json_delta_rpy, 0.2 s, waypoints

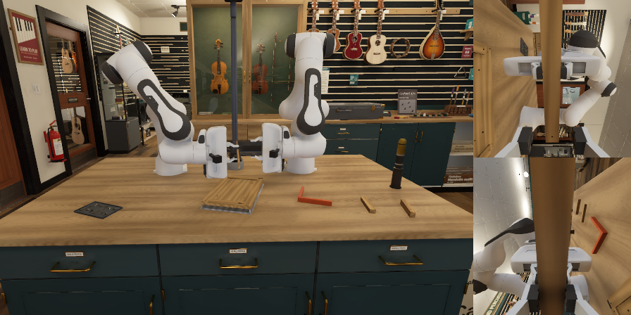R 485 -4 215, 0 100 0, 0 0 -100, 26. L 434 69 216, 1 -100 -1, 0 -1 100, 42. Camera 1476 -18 463, -97 2 -26, 2 100 -1

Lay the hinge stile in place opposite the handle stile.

{"right": {"position": {"x": -0.2, "y": -0.1, "z": -0.3}, "rotation": {"roll": -0.3, "pitch": -0.5, "yaw": 0.0}, "grip": 0.00}, "left": {"position": {"x": -3.9, "y": -18.6, "z": -1.0}, "rotation": {"roll": 0.5, "pitch": 0.3, "yaw": -0.2}}}
